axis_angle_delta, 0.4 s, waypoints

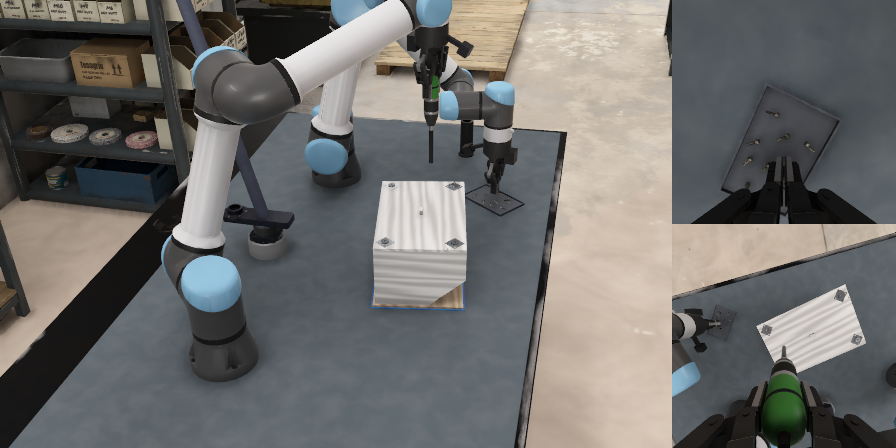R 410 97 443, 0 0 -100, -25 -97 0, 35. L 537 374 44, 0 0 -100, 20 98 0, 2. Camera 736 -1582 1143, -28 80 -53, 95 29 -6

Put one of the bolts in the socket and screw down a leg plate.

right position: -0.1 0.0 0.2; rotation: 0.00 0.00 1.00 22.8; gripper: 2.5
left position: -1.7 -3.3 5.8; rotation: -0.66 0.08 -0.75 28.6; gripper: 0.0
